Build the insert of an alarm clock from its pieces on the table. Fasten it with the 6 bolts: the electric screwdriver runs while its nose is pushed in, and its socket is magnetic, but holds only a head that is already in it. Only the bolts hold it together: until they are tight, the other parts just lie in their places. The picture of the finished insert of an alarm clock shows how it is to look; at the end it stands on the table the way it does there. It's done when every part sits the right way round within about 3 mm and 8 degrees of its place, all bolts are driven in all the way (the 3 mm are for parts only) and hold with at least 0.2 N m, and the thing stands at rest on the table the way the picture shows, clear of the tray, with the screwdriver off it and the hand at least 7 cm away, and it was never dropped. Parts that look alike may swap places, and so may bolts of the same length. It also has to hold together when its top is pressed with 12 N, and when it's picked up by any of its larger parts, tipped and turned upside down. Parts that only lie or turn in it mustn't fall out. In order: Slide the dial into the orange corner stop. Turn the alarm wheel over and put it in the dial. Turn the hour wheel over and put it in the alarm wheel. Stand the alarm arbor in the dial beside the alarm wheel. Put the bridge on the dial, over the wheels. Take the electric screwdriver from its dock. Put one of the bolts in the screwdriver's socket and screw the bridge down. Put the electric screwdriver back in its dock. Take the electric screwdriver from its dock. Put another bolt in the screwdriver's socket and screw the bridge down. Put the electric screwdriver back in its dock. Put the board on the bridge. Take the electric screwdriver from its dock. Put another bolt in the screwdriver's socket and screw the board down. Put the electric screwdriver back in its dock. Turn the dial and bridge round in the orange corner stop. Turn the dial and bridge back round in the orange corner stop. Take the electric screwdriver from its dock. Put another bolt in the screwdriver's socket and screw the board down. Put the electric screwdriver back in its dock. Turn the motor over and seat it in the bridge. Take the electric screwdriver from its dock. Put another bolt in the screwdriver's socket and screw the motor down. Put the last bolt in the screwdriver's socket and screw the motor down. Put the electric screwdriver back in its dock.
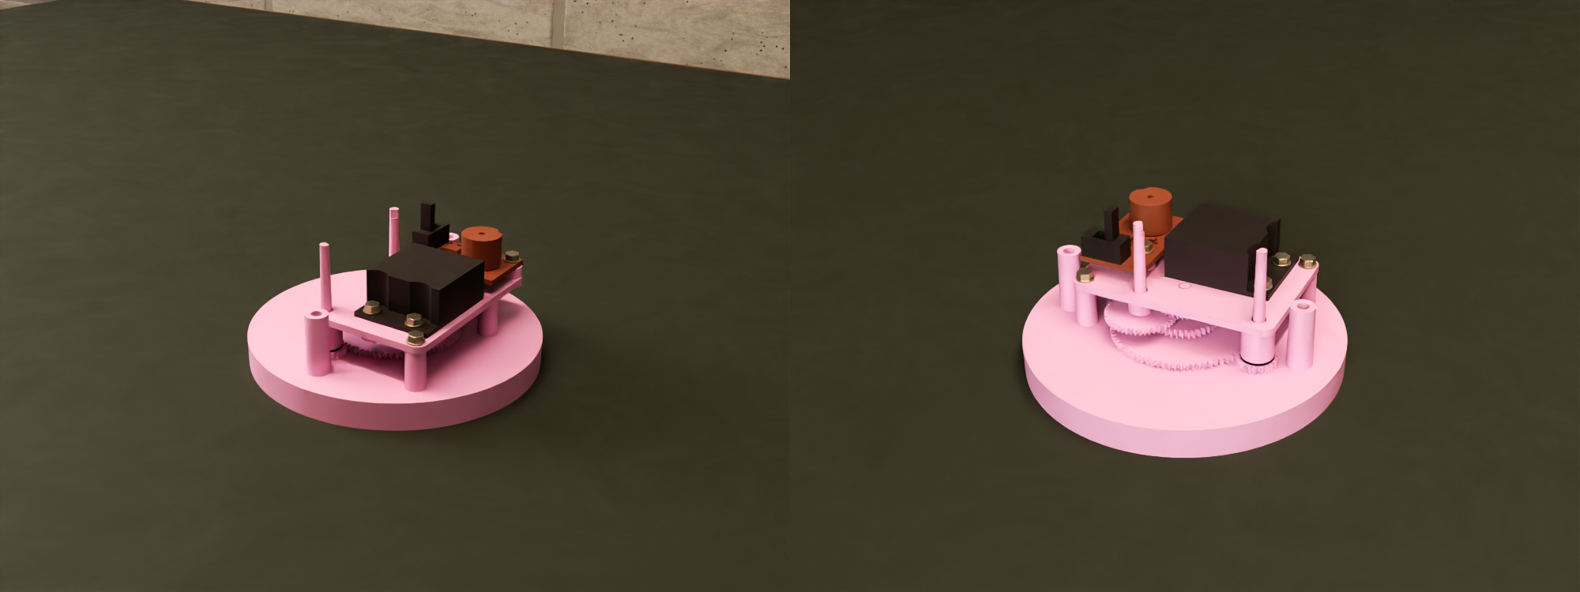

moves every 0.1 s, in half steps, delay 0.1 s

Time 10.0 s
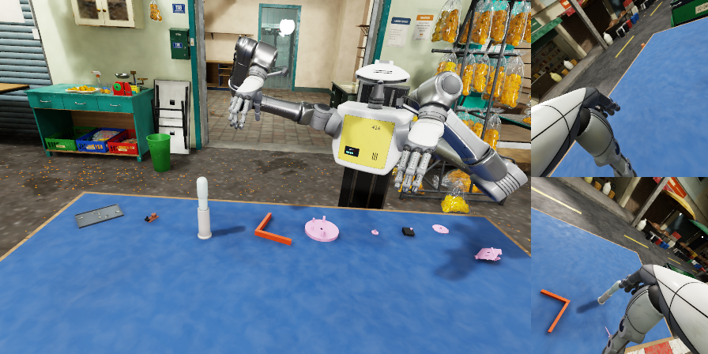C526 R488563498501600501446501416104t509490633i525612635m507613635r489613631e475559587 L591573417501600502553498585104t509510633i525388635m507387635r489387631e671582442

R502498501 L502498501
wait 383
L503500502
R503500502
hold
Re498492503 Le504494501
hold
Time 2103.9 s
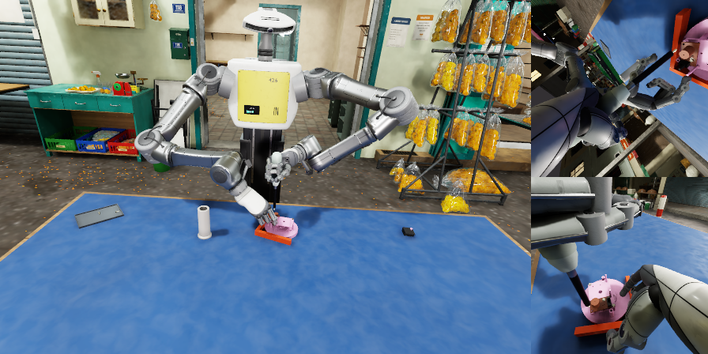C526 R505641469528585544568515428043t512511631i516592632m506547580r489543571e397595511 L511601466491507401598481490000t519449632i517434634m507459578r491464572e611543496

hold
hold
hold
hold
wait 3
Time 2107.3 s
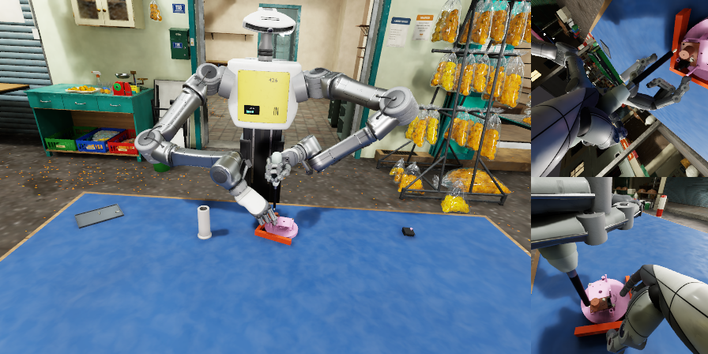C526 R505641469528585544568515428043t512511631i516592632m506547580r489543571e397595511 L511601466491507401598480490000t519449632i517434634m507459578r491464572e611543496

hold
hold
hold
hold
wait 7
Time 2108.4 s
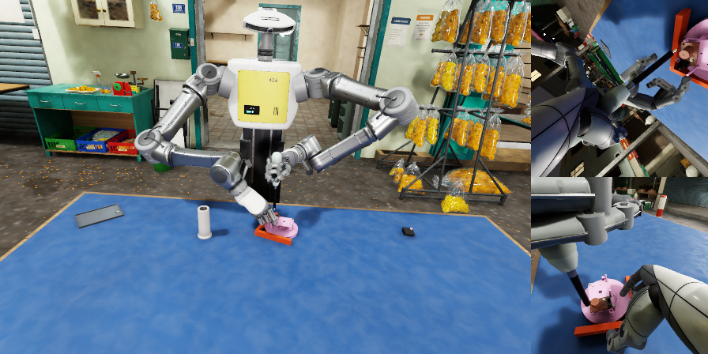C526 R505641469528585544568515428043t512511631i516592632m506547580r489543571e397595511 L511601466491507401598481490000t519449632i517434634m507459578r491464572e611543496

hold
hold
hold
hold
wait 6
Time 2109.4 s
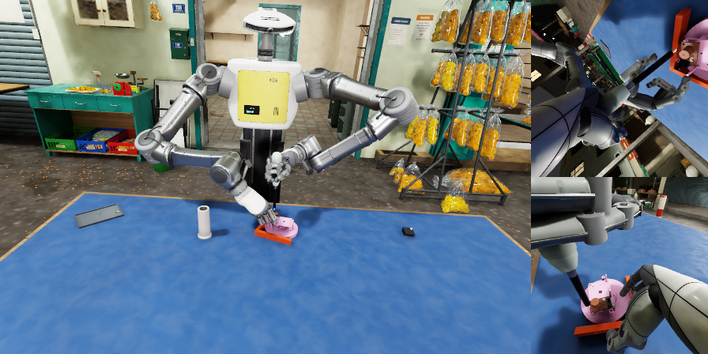C526 R505641469528585544568515428043t512511631i516592632m506547580r489543571e397595511 L511601466491507401598481490000t519449632i517434634m507459578r491464572e611543496

hold
L498498503
L496500502
L496504502
L499506502
L499506502
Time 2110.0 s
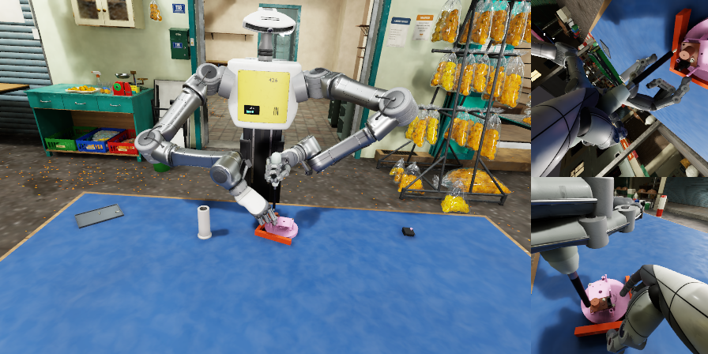C526 R505641469528585544568515428043t512511631i516592632m506547580r489543571e397595511 L511602466491507401598480490000t519449632i517434634m507459578r491464572e611544495

L499506502
L499506504
L499506504
L500508503
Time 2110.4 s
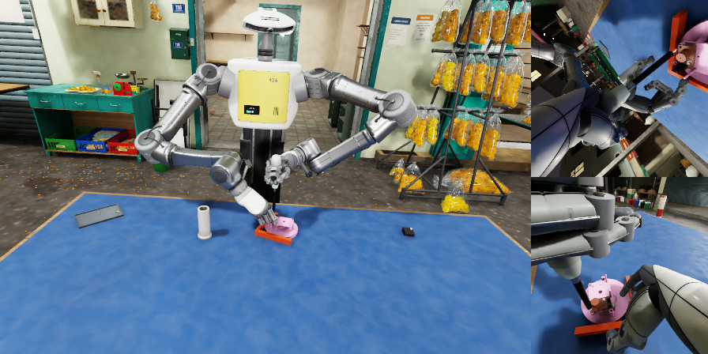C526 R505641469528585544568515428043t512511631i516592632m506547580r489543571e397595511 L511604466491507401598481490000t519449632i517434634m507459578r491464572e611546495

hold
L500500503
hold
hold
hold
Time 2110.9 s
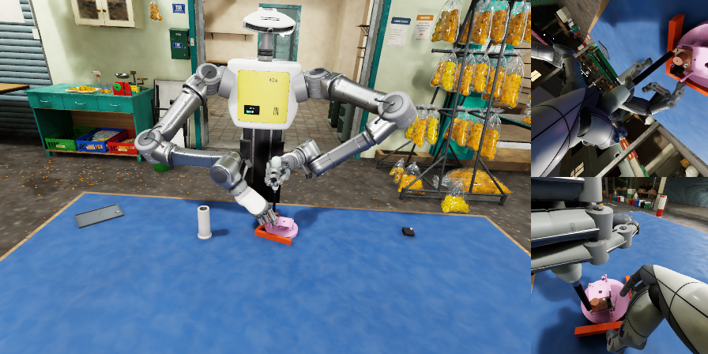C526 R505641469528585544568515428043t512511631i516592632m506547580r489543571e397595511 L511605466491507401598481490000t519449632i517434634m507459578r491464572e611547495

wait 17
L497498500
hold
L498498499
hold
hold
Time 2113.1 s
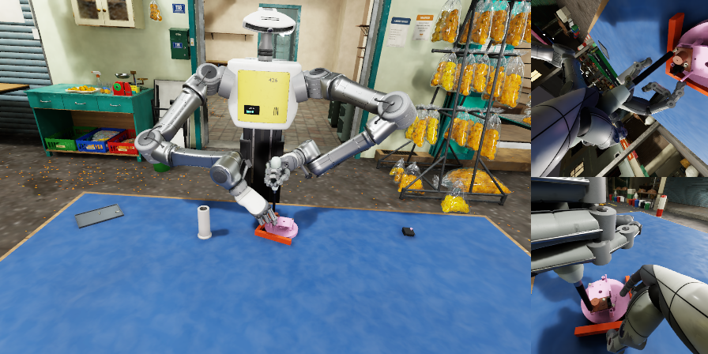C526 R505641469528585544568515428043t512511631i516592632m506547580r489543571e397595511 L511606465491507401598480490000t519449632i517434634m507459578r491464572e611547495

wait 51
L499500504
hold
L499498502
hold
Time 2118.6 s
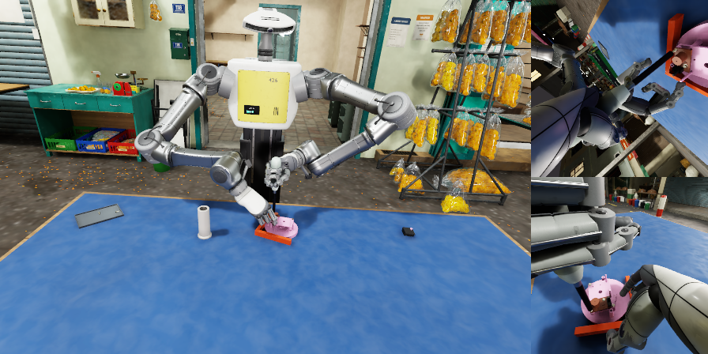C526 R505641469528585544568515428043t512511631i516592632m506547580r489543571e397595511 L511606466491507401598481490000t519449632i517434634m507459578r491464572e611547495

L499498502
hold
hold
L499498502
L499500502
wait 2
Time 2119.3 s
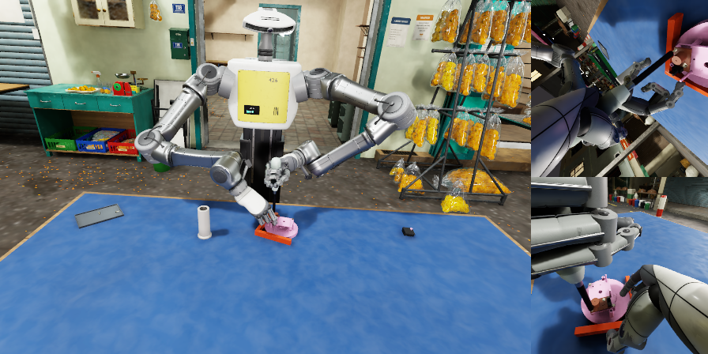C526 R505641469528585544568515428043t512511631i516592632m506547580r489543571e397595511 L511606465491507401598480490000t519449632i517434634m507459578r491464572e610548495

hold
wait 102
L500500503e495494497
hold
L498500503
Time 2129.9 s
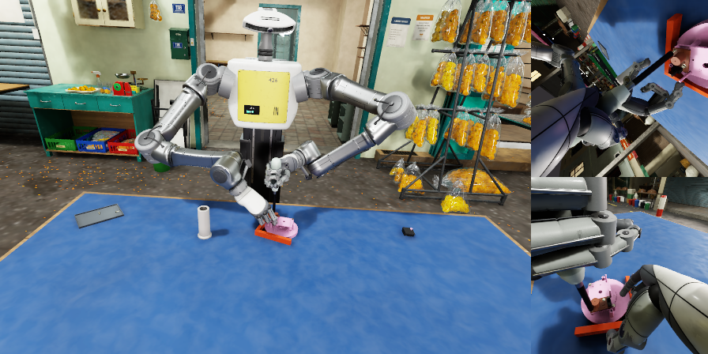C526 R505641469528585544568515428043t512511631i516592632m506547580r489543571e397595511 L511607465491507401598480490000t519449632i517434634m507459578r491464572e610547495

L496502502
hold
L499500502
L498500503
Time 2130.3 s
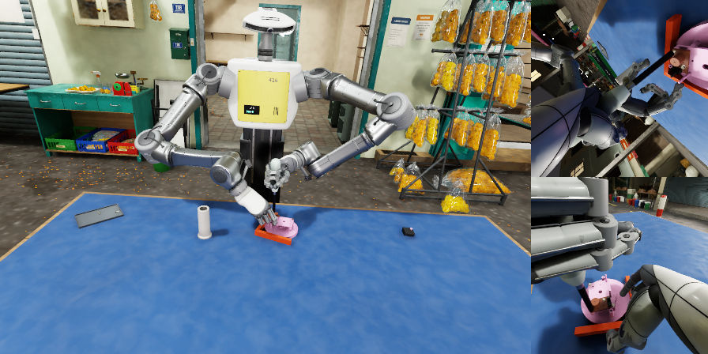C526 R505641469528585544568515428043t512511631i516592632m506547580r489543571e397595511 L511607465491507401598480490000t519449632i517434634m507459578r491464572e610548495

L498500503
hold
hold
hold
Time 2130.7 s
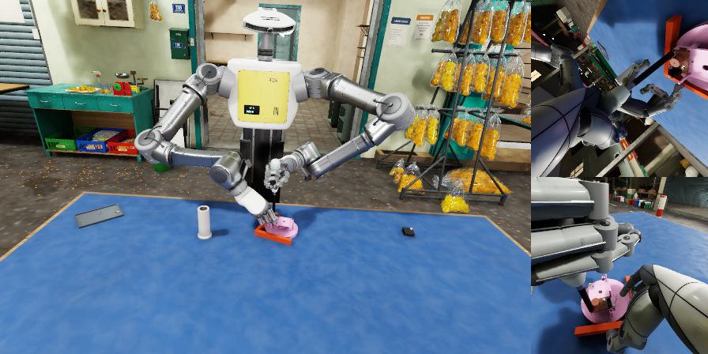C526 R505641469528585544568515428043t512511631i516592632m506547580r489543571e397595511 L511607465491507401598480490000t519449632i517434634m507459578r490464572e609548495

hold
hold
hold
hold
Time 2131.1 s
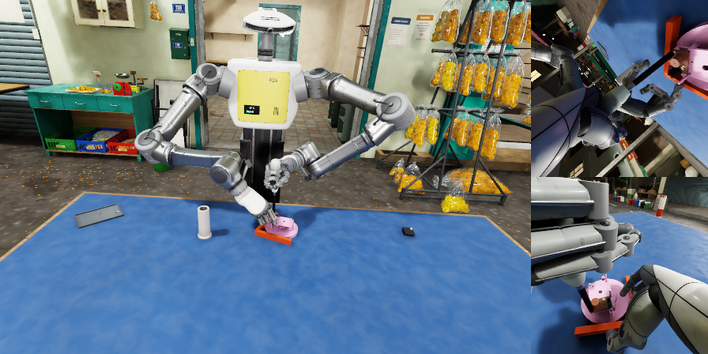C526 R505641469528585544568515428043t512511631i516592632m506547580r489543571e397595511 L511607465491508401597480489000t519449632i517434634m507459578r490464572e609548495

hold
hold
hold
hold
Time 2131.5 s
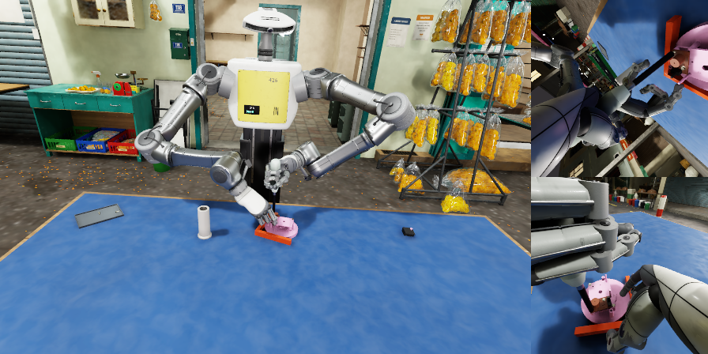C526 R505641469528585544568515428043t512511631i516592632m506547580r489543571e397595511 L511607465491508401597480489000t519449632i517434634m507459578r490464572e609548495

hold
hold
hold
hold
